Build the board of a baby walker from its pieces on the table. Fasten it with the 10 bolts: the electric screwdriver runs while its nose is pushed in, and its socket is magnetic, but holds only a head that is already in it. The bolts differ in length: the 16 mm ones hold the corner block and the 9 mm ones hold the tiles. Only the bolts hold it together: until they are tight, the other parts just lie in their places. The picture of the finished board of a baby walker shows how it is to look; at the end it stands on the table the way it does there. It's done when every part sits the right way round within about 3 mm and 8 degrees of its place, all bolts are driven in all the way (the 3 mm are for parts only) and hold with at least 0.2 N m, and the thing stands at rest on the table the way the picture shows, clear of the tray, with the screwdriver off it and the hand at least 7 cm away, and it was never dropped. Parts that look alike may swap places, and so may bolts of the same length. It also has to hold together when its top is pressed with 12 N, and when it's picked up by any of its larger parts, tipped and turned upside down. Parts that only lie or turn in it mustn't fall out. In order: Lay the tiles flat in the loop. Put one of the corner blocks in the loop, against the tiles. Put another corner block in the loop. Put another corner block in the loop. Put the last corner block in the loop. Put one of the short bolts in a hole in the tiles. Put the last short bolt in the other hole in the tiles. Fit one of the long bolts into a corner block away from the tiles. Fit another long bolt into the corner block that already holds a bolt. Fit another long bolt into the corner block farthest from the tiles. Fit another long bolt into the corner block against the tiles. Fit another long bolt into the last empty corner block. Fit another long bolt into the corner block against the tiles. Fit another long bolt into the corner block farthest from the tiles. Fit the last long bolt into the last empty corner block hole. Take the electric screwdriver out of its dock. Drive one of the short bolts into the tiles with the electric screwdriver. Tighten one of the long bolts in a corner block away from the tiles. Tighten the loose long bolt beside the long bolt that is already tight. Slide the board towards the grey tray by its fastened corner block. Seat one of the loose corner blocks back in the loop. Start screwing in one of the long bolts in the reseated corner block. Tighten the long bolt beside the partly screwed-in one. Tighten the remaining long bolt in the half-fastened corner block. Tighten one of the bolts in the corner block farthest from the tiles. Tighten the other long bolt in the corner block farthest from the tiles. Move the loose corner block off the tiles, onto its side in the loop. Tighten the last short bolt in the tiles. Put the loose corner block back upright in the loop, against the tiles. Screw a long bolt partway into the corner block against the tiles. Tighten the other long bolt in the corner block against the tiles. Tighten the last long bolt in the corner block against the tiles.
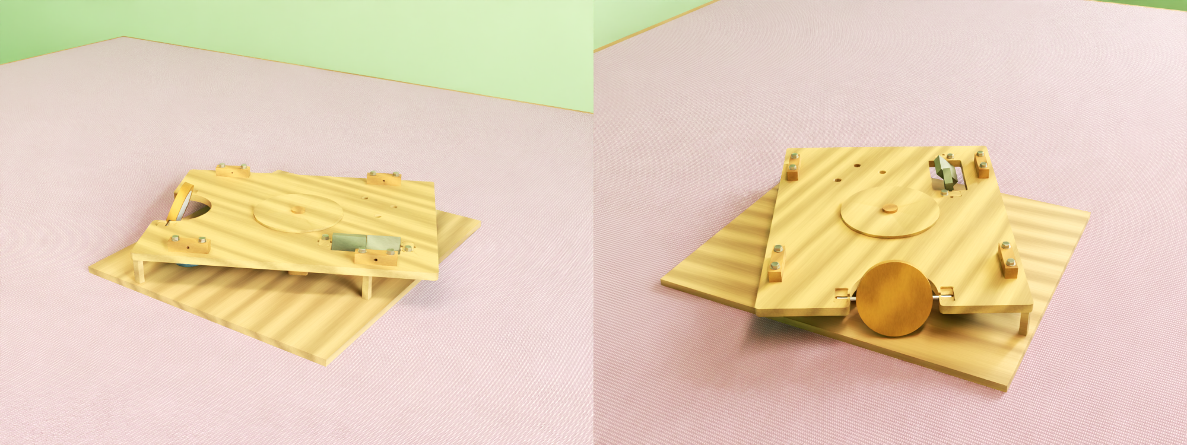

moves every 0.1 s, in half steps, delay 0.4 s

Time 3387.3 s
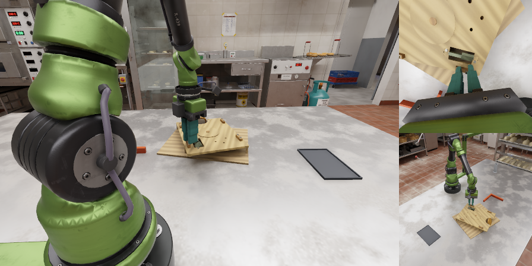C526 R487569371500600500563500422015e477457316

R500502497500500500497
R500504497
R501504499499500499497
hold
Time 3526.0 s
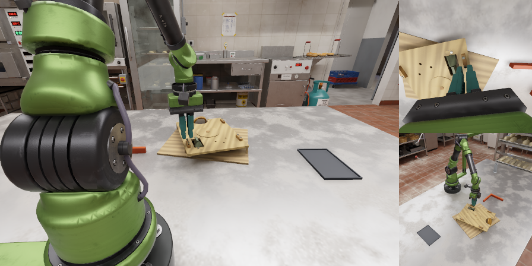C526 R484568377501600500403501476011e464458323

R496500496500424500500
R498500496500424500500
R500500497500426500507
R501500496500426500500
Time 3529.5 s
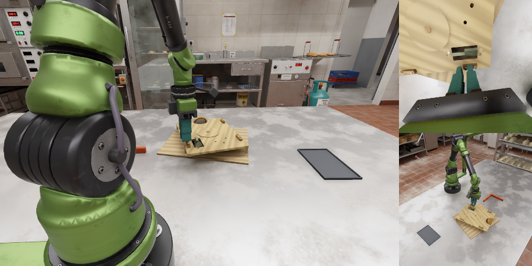C526 R483569375500600499532499405012e472457321

hold
hold
R499500499
R497500500
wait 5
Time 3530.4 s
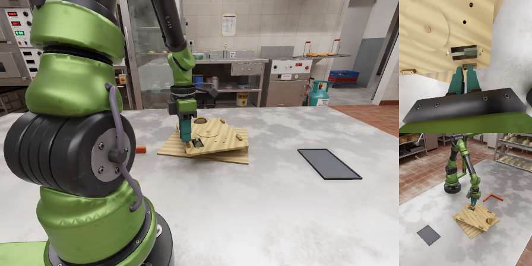C526 R483569375500600499532499405012e472457321

hold
R500500497
hold
hold
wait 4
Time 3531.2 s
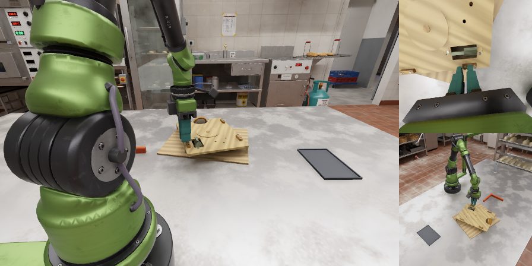C526 R483569375500600499532499405012e472457320

R501500501
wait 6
R500500500501500499497
R500500500501500499507
R500500500500500500500
hold
hold
R500500500500500500497
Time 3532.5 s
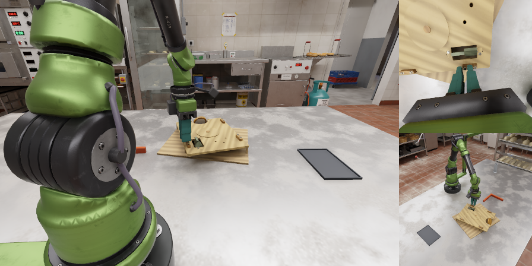C526 R483569375500600500532500405012e472457320

hold
hold
hold
hold
hold
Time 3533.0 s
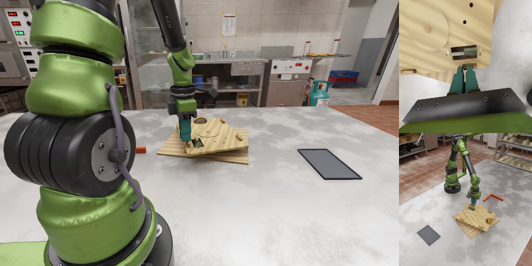C526 R483569375500600500532500405009e472457320

R500500500500500500507
hold
hold
hold
hold
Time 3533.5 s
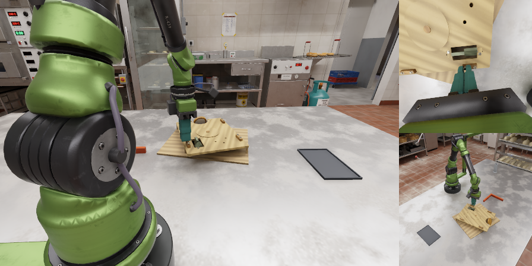C526 R483569375500600500532500405005e472457320

hold
hold
hold
hold
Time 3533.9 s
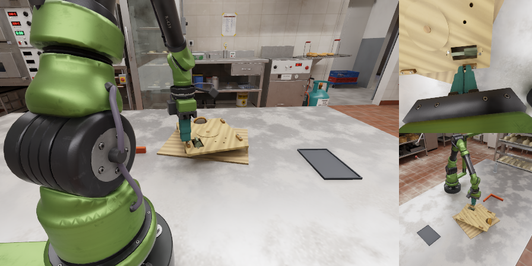C526 R483569375500600500532500405005e472457320

hold
hold
hold
hold
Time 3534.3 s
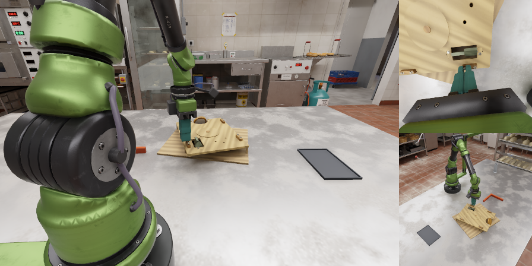C526 R483569375500600500532500405005e472457320

R499502499500506500500
R499502501500518500500
R499502501500532500500
R500500503500548500500
R500500503500558500500
R500500503500562500500
R500500503500562500500
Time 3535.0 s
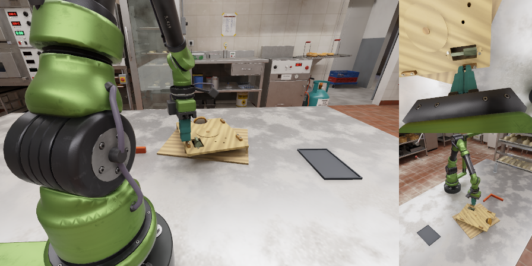C526 R483569375500600500527500404005e472457320

R500500503500560500500
R500500503500560500500
R503500503500562500500
R503500503500562500500
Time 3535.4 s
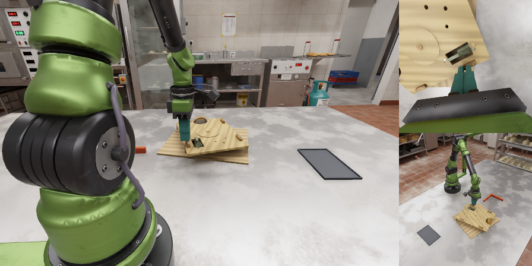C526 R483569375500600500487500401005e470458321

R503500503500560500500
R500500503500560500500
R501500501501562499500e483502506
R501500501501562499500
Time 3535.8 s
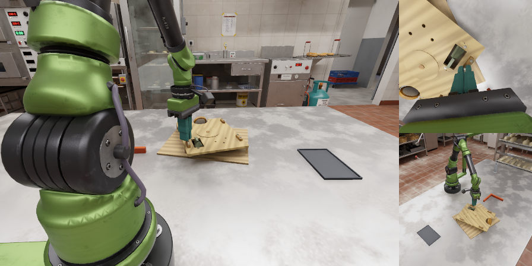C526 R483569376500600499445500416005e468458322

R501500501500560500500
R501500501500560500500
R503500503500560500500
R503500500500562500500
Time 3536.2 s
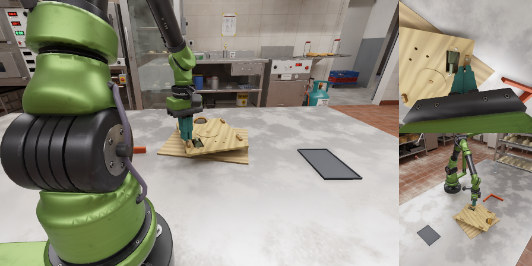C526 R484569376500600500414500449005e466458323

R503500500500562500500
R503500500500560500500
R503500500500560500500
R503500500501562499500
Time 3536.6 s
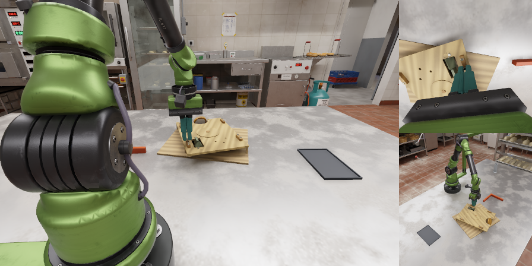C526 R484569376501600499400500491005e463459324

R503502500501562499500
R503502497500560500500
R503500497500560500500
R503500497500562500500
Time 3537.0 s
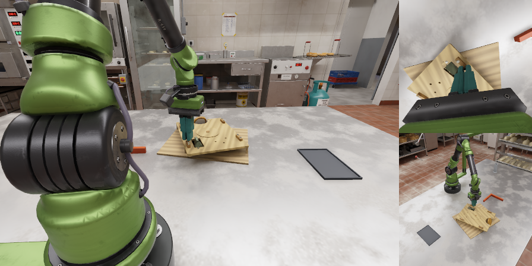C526 R485569376500600499407501536005e461459325

R503500497500562500500
R503500497500560500500
R501500499500560500500
R501500499500556500500
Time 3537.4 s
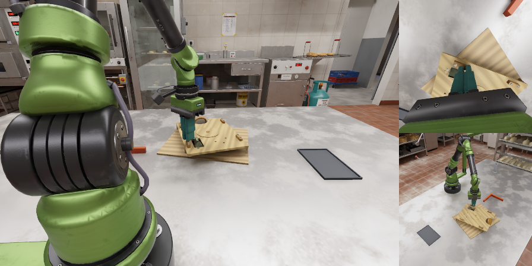C526 R486569376500600499432501573005e459459326

R501500499501544499500
R501500499501528499500e485502502
hold
hold
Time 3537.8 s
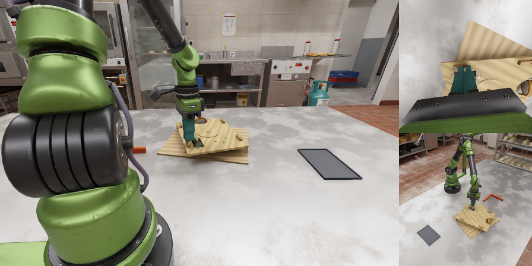C526 R486569375500600499471501596005e457460326

R500500500500500500500
hold
hold
R500500500499500499514
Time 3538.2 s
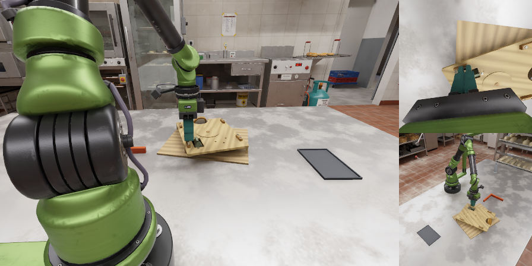C526 R486569375500600500493500600005e454460327

R500500500499500499506
R500500500500500500500
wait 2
R500500500500500500497
hold
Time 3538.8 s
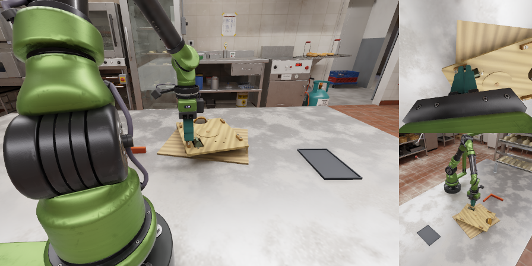C526 R486569375500600499494501600005e454461327

hold
R500498500500500500497
R501494499
R500492500
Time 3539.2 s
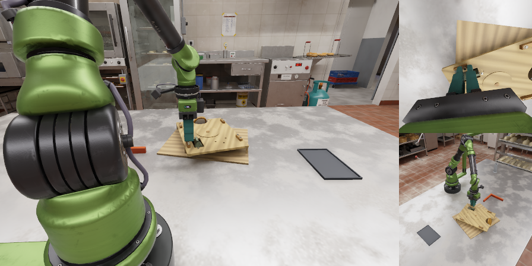C526 R486569375500600499494501600011e454461327

R500492500
R500494500
R500496500
R499498501500492500500
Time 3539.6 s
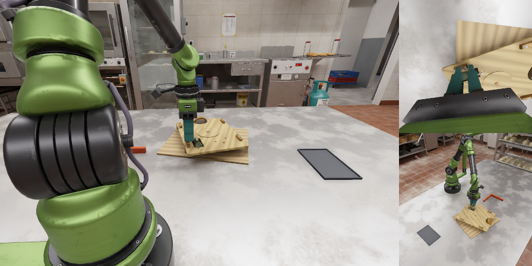C526 R486569375500600499494501600015e454460326

R500498503500476500500
R500500503500456500503
R500500503500438500500
R500500503500428500500
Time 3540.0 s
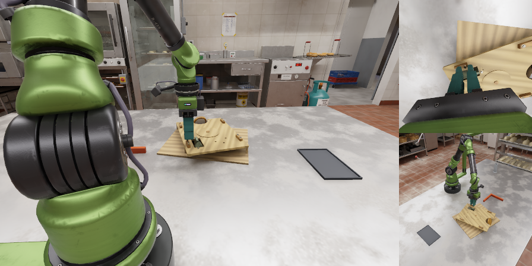C526 R486568375500600499494501600013e454460326

R497500503500424500500
R497500503500424500503
R497500503500422500497
R497500503500422500500
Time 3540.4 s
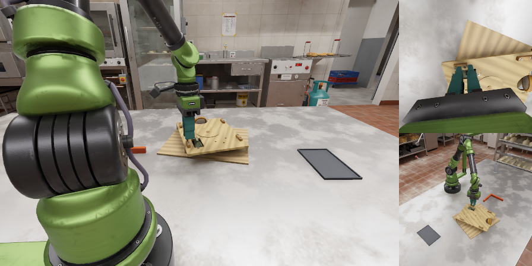C526 R486567376500600499465501594013e456459325

R496500502500424500500
R496498502499424501500
R496500502499424501500
R496500502500424500500
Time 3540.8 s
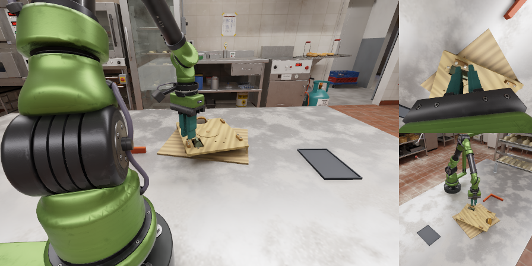C526 R486567376501600500420501560016e460459324

R496500499500424500500
R496500499500424500500
R497500497500424500503
R497500497500424500500
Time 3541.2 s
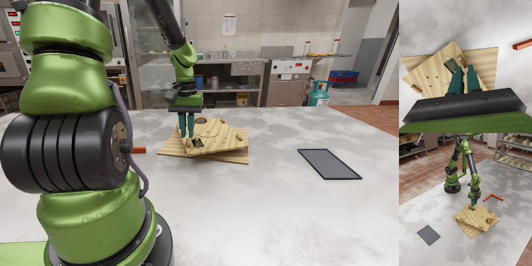C526 R485567377500600499400500508013e463458323

R499500499500422500500
R499500499500422500500
R497500497500424500503
R498500496500424500503
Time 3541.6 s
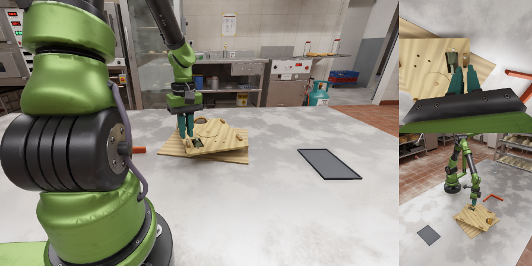C526 R484567376500600500412500453013e465458322

R500500494500424500497
R498502496500424500500
R500502497500424500500
R501500499500432500500
